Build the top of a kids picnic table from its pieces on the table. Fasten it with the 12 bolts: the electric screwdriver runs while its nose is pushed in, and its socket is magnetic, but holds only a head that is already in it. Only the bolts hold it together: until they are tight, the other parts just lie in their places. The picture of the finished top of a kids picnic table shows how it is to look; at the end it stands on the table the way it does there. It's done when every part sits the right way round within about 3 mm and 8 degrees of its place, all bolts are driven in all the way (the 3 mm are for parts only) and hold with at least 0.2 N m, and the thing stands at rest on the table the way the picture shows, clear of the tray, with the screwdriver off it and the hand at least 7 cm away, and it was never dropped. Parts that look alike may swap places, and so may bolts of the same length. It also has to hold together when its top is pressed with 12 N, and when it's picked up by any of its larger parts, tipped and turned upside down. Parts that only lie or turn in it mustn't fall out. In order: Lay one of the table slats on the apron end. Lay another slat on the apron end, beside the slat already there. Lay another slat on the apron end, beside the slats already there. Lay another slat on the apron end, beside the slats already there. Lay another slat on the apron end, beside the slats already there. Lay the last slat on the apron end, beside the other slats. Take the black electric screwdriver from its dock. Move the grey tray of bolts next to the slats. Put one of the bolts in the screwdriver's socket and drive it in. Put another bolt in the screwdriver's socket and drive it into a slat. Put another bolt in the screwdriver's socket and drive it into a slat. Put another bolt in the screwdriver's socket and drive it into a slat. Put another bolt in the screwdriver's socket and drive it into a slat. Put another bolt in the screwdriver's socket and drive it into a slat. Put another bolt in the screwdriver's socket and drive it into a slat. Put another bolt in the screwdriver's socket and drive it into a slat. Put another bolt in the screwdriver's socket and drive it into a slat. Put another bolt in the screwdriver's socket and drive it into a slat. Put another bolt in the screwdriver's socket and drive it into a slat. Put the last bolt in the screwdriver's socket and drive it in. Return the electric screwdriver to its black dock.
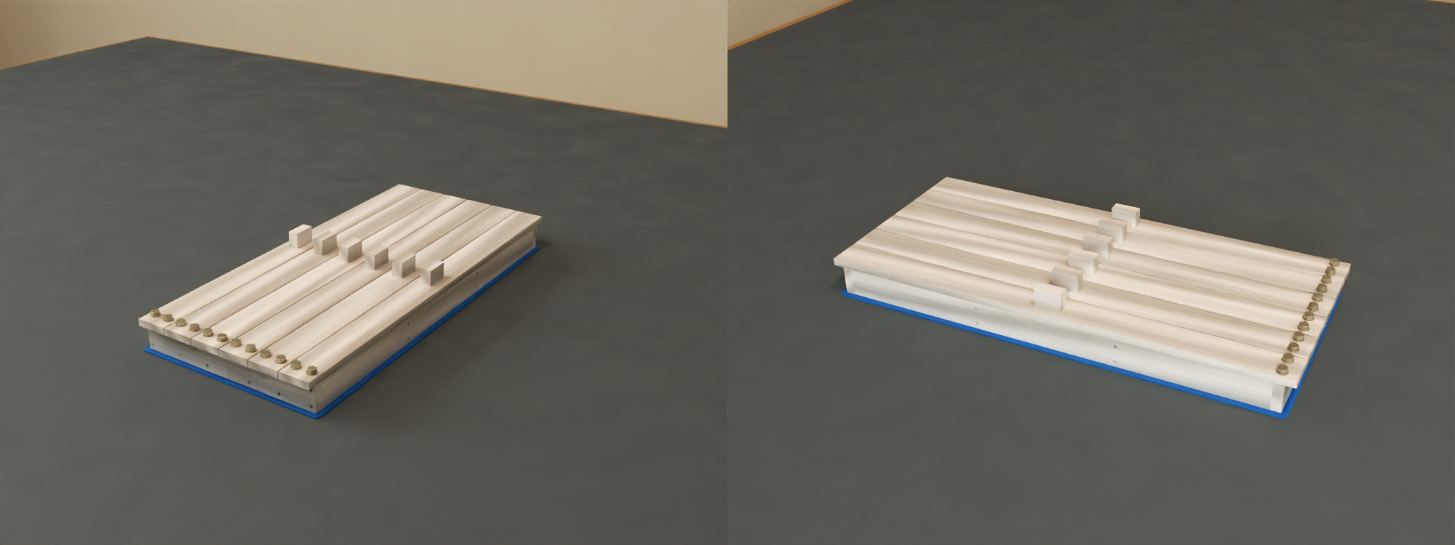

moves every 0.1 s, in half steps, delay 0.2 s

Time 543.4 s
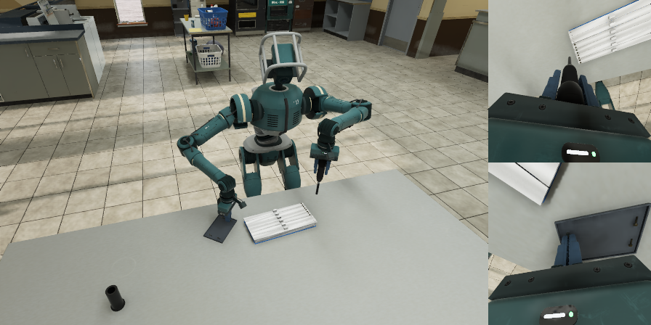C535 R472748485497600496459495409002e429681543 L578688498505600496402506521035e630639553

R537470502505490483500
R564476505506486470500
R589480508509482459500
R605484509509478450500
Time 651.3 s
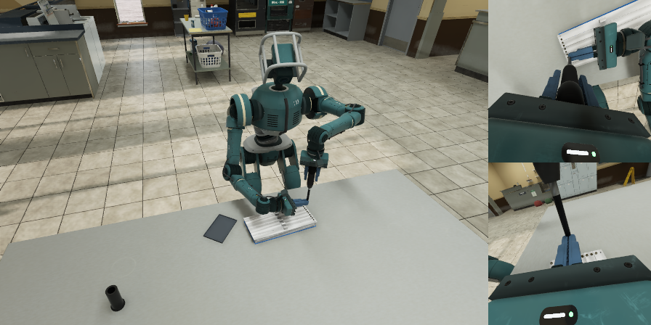C535 R570731490596515523523502403001e481722546 L568695495506600496402506520035e622642549

hold
hold
hold
hold
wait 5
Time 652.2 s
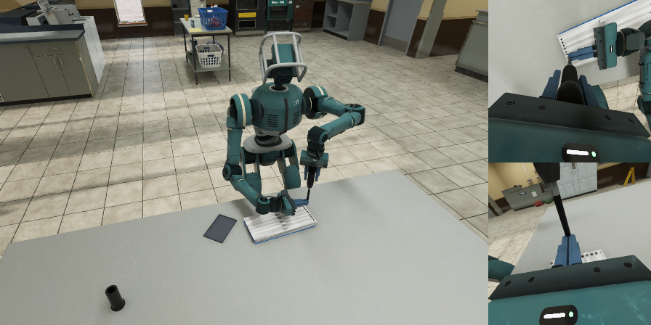C535 R570731490596515523523502403001e481722546 L568695495505600496402506520035e622643549

R500500500500500500514
R500500500500500500508
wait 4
L500496500
L500492500
L500488500
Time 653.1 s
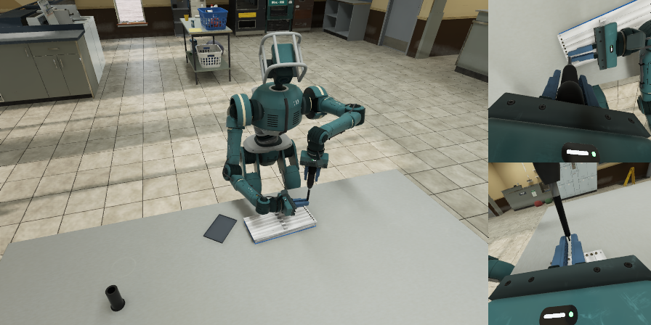C535 R570731490596515523523502403008e481722546 L568695495505600496402506520035e622643549

R496500499 L500486500
R490500499 L501484499
R477500495 L505488491
R466500490 L512496481
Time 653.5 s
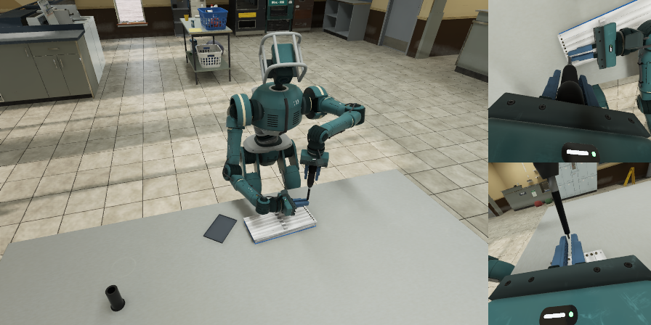C535 R570731490596515523523502403008e481722546 L568693495505600496402506520035e622642549

R457504481496500507500 L519512468
R460508476495500517492 L524526457
R467512466492500531500 L527538454
R475516457487500546500 L527544457
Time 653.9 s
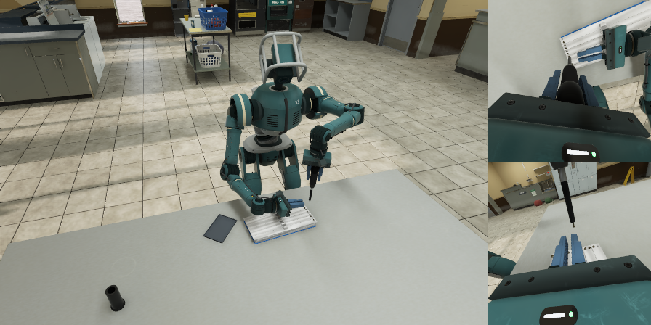C535 R563731487596517523523501403008e478721545 L571693491505600496402506520035e621642548

R480520451483500556500e497452445 L520544467
R483522448482500560500 L514540477
R485524449483500558500 L507530487
R485526452484500554500 L503518497
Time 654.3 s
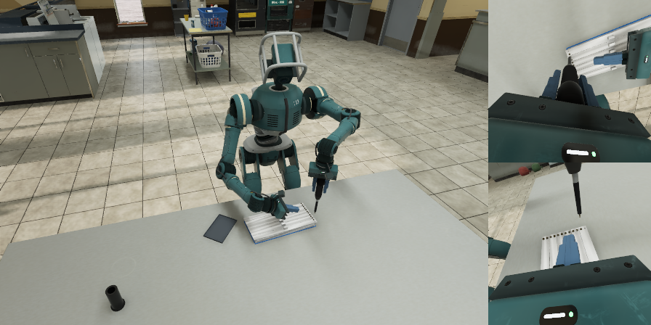C535 R556734478586547520523500403000e474713536 L576702483505600496402506520035e617648546

R488530466487500543500 L500508500
R491532478491500527500
R495528487495500514500
R498520496 L499498501
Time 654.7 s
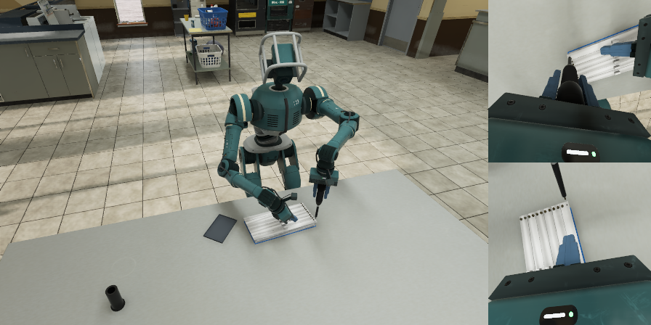C535 R552738468562577513523498403000e478703526 L577707481505600496402506520035e616650546

R501510501
hold
hold
R500500500
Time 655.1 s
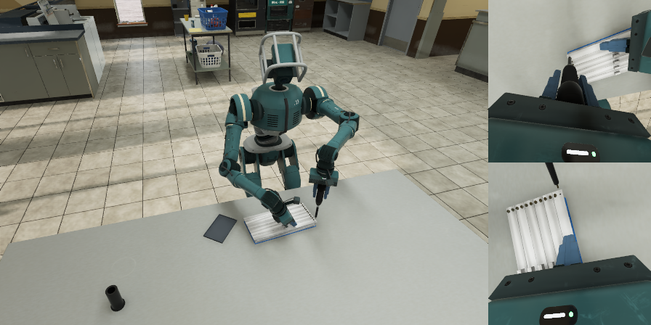C535 R551742467557581511523497403000e480702526 L577707481505600496402506520035e616651546

hold
hold
hold
hold
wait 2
